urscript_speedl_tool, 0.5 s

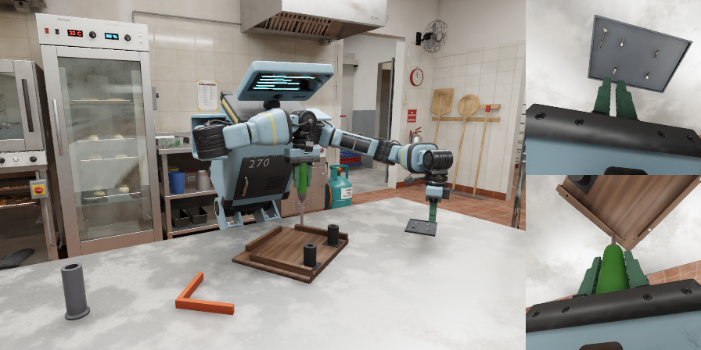R 129 237 1084, 0 100 -1, -93 0 -36, 34. L 586 372 1101, 0 100 0, 51 0 86, 10. Base. Camera 421, 0 19 98, 100 1 0

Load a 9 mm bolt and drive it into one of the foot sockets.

speedl(in_tool([0.000, 0.000, 0.000, 0.00, 0.00, 0.00]), a=5) # right
rq_move(200) # right
speedl(in_tool([0.000, 0.000, 0.000, 0.00, 0.00, 0.00]), a=5) # left
rq_move(232) # left
set_base([0.000, 0.000, 0.000])
